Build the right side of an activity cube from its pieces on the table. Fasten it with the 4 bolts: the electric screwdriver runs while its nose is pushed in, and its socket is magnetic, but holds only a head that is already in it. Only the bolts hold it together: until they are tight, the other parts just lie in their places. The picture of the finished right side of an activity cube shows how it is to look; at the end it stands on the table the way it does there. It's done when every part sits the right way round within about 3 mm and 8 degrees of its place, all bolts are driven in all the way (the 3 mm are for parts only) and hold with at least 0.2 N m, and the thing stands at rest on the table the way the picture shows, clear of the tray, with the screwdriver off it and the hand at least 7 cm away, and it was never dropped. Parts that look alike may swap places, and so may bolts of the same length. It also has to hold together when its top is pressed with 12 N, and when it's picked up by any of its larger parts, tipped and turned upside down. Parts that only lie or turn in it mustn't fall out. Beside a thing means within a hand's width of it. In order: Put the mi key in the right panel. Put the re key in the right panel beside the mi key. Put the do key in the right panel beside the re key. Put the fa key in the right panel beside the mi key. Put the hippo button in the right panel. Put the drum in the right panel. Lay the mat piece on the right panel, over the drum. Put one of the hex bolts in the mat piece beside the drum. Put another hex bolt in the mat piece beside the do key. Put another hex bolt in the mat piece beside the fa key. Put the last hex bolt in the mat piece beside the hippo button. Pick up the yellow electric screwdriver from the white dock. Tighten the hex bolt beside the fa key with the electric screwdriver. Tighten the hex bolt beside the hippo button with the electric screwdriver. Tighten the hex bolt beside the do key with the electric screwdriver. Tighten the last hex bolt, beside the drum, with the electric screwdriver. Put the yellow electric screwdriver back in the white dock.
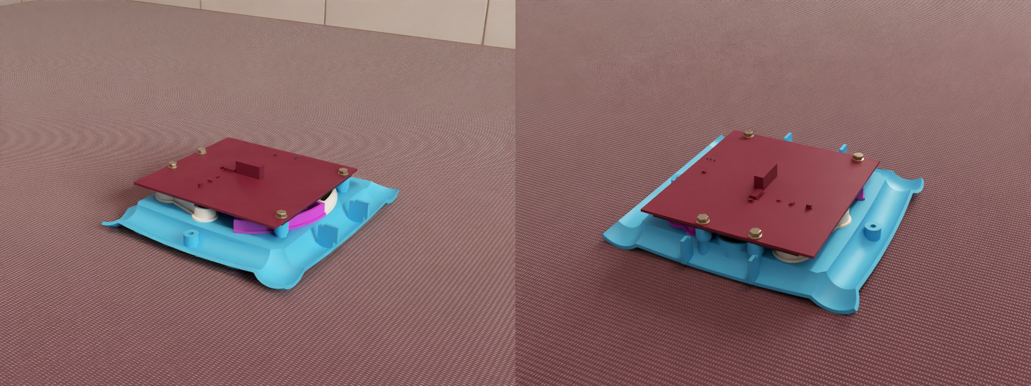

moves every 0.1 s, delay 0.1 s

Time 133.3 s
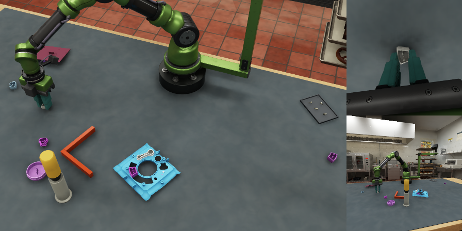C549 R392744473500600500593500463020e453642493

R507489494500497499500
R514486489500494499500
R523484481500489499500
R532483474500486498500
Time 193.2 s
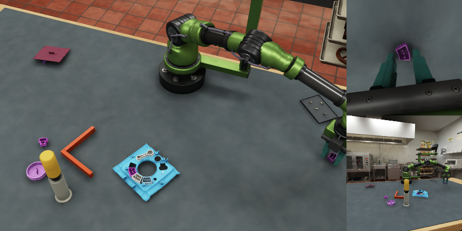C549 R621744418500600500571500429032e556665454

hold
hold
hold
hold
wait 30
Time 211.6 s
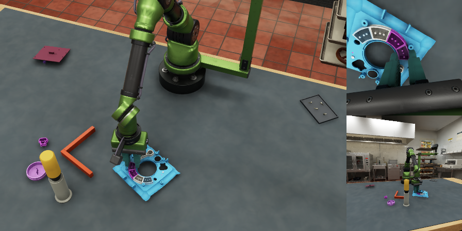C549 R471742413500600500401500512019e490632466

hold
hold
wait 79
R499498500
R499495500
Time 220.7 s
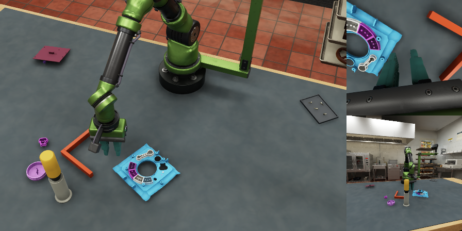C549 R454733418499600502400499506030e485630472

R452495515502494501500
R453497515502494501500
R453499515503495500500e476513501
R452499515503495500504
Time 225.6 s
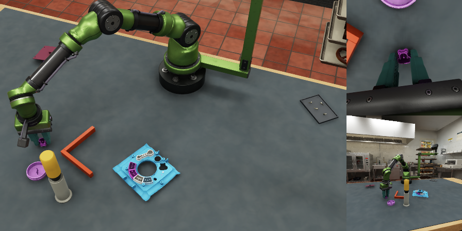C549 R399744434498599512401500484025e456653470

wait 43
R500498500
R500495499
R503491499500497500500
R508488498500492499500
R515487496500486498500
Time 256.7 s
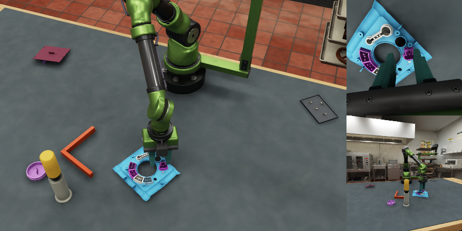C549 R490736411497600499599503514034e479633471

R462477511
R457480509
R453484506500499500504
R451487503501499500490
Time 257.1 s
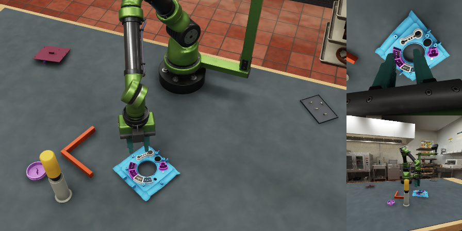C549 R474727416498600500599502516030e476629481

R449492501501499499493
R448496499e478513502
R449499497500499500500
R451500494500499500489
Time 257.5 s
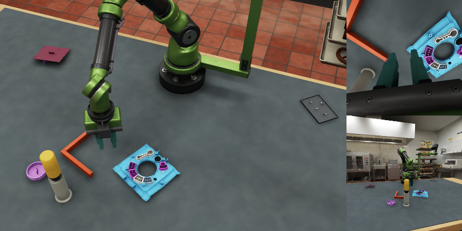C549 R452724416499600501599501517021e469632484

R449503493500499500500
R448506492500499500500
R449510490
R450512489500499500500
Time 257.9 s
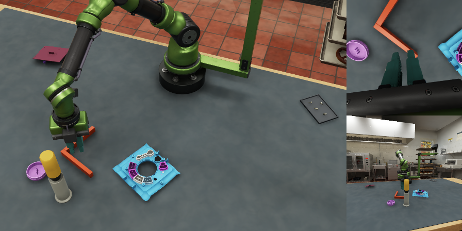C549 R430725413500600501598500519015e460640480

R451514488
R454514487499499500500
R460513488
R467511489
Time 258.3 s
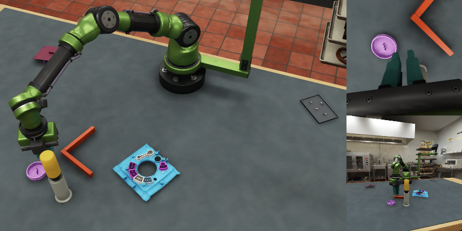C549 R410731408501600501598499520015e452656472

R477508492
R486505496
R493502498
hold
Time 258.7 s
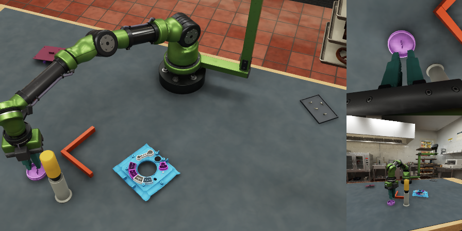C549 R401734405501600501598499520015e451670464

hold
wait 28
R500501500
R499504502
R498509504
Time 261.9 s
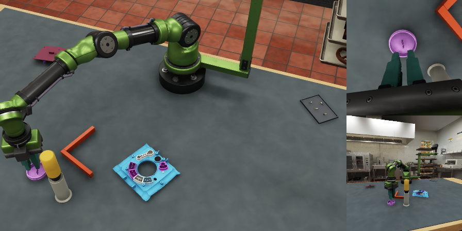C549 R401734405500600500598500520015e451671464

R496514505
R497518505
R499518505500500501500
R501515503
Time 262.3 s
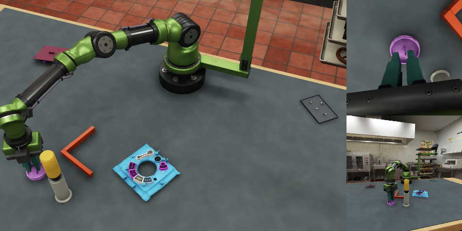C549 R400740407500600500598499520015e449672465

R501510501
R500506500
hold
hold
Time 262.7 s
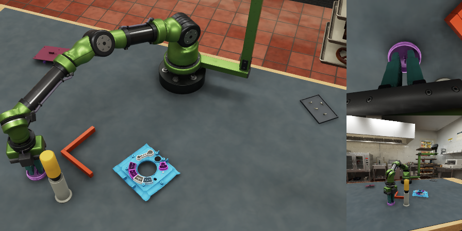C549 R400745408500600500598500520015e448672466

R500500500500499500485
hold
hold
hold
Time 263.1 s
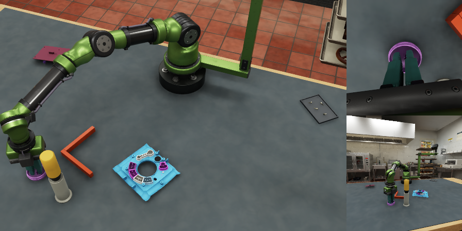C549 R400745408500600500598500521004e448672466

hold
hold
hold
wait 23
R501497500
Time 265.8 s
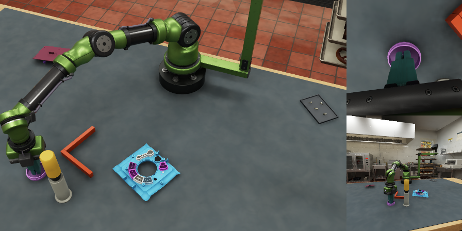C549 R400745408500600500598500521002e448672466

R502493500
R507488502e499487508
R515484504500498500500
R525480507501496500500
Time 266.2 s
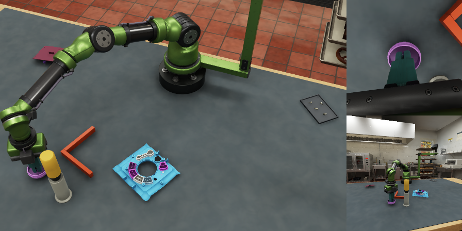C549 R402741408499600500598501521002e448669468

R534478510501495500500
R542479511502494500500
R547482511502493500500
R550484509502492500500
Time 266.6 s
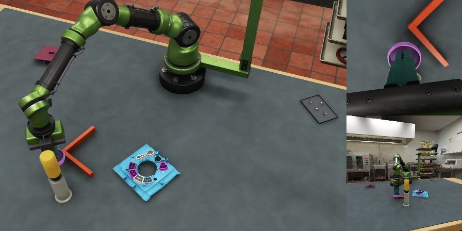C549 R417732412498600502596501529003e452653476

R550486509502492500500
R551489507503491500500e518476510
R551492506503491500500
R552495503502490500500
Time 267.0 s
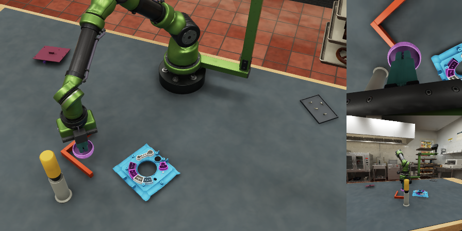C549 R439727416497600504591501541002e461640481

R553497500502490500500
R553502497503489501500
R553507494503489501500
R551512490502490501500
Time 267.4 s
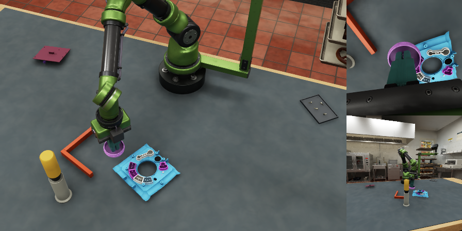C549 R461727416495600507584500555002e469633481

R546516487501491501500e507507479
R536518487501492501500
R526517489501494500500
R515513493
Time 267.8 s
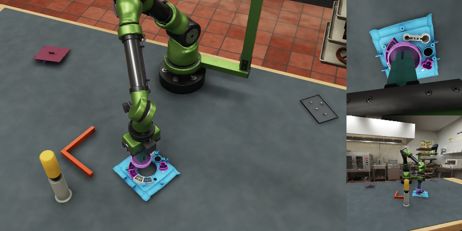C549 R479733410492599509576501565002e473635472

R507509496500499500500
R502505499500499500500
hold
hold
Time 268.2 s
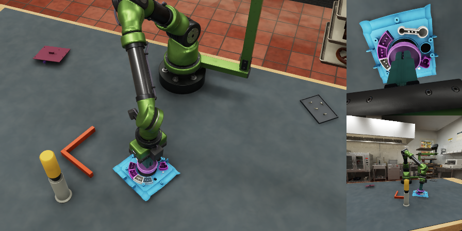C549 R482737409492599509575500567002e474638468

R500500500
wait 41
R499501500
R499503501
R499504501
R499505500
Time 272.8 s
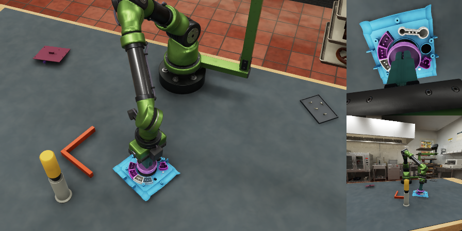C549 R482737409492599509575500567002e473638468

R499506500501500500500
R500506500
R500505500
R500504500
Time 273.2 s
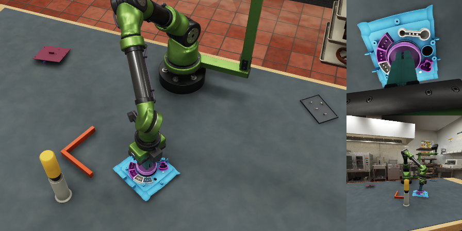C549 R482740409492599510575499567002e473639467

R501503499499500499500
R501502499498500498500
R500501500497500498500
R500501500496500497500
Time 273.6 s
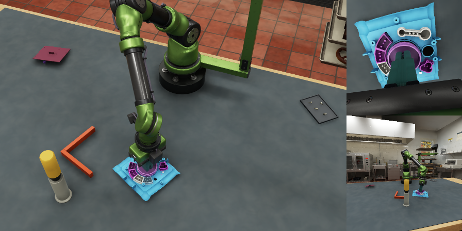C549 R482741409493599509575499567002e472640467

R500502500495501496500
R499502500496501496500
R499502501497500497500
R499502501
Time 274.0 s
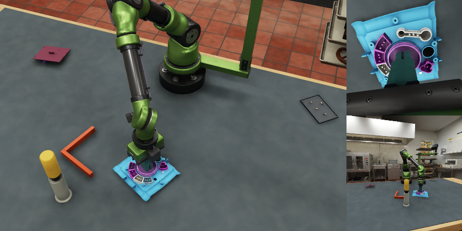C549 R482742409498600502575500566002e470639470

R500502501499499499500
R500502500500498500500
R500502500500497500500
R500502500500496500500
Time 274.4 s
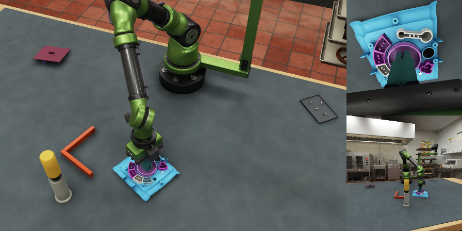C549 R481742409500600500574500567002e468639471

R500502501500496500500
R500502501500497500500
R501501501500498500500
hold
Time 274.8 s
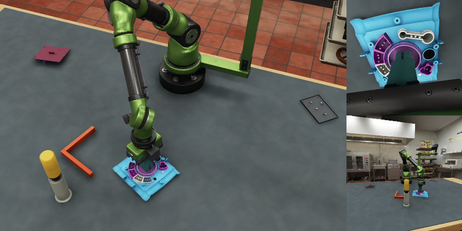C549 R481743409500600500571500571002e468640471

R501501500501500500500
R500502500500502500500
hold
hold
